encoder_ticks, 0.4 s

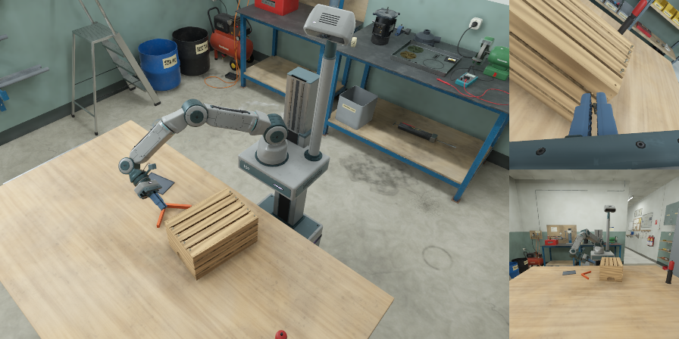R joints 35 62 14 66 44 89 12, 644 -104 175, 3 91 -42, 79 24 57, 6. Torso joints 507. Base. Camera 1187 840 1351, -56 -47 -68, -66 75 2
2452,2752,2212,2796,2553,3057,2186,6,507,0,0,2048

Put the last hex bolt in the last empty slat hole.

2417,2794,2217,2748,2666,3117,2538,0,507,0,0,2048
